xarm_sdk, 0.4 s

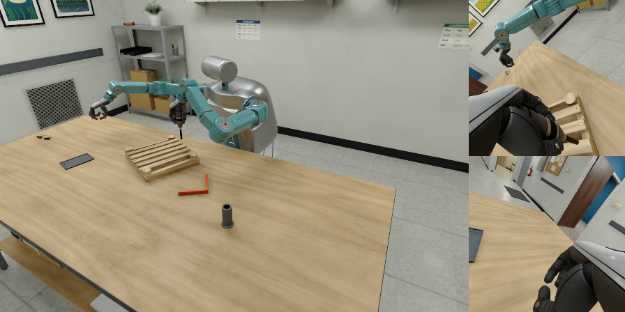R 742 -504 132, 21 16 -96, 85 -52 10, 1, tips 18 35 106, 19 58 107, 6 44 74. L 464 -14 197, -3 7 -100, -34 94 7, 26, tips 16 -27 123, 23 -68 124, 5 -69 124. Base. Camera 1131 1242 761, -55 -67 -49, -77 64 -2
right.set_servo_cartesian([741.9, -503.8, 131.6, 173.9, -14.0, 60.3])
right.set_gripper_position(5)
right.move_thumb(17.7, 35.4, 106.1)
right.move_index(18.6, 58.4, 107.5)
right.move_middle(6.5, 43.6, 74.1)
left.set_servo_cartesian([463.7, -14.5, 197.1, 176.0, -0.1, -160.1])
left.set_gripper_position(228)
left.move_thumb(16.3, -27.4, 122.8)
left.move_index(23.4, -67.6, 124.4)
left.move_middle(5.2, -68.8, 123.9)
base.move(0.0, 0.0, 0.0)

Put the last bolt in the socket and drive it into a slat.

right.set_servo_cartesian([741.8, -503.8, 131.8, 173.8, -14.1, 60.4])
right.set_gripper_position(7)
right.move_index(18.6, 58.4, 107.4)
right.move_middle(6.4, 44.0, 74.3)
left.set_servo_cartesian([463.8, -14.1, 193.9, 176.1, 0.0, -159.9])
left.set_gripper_position(100)
left.move_thumb(18.3, -57.3, 110.8)
left.move_index(21.5, -52.6, 119.5)
left.move_middle(5.3, -55.1, 118.0)
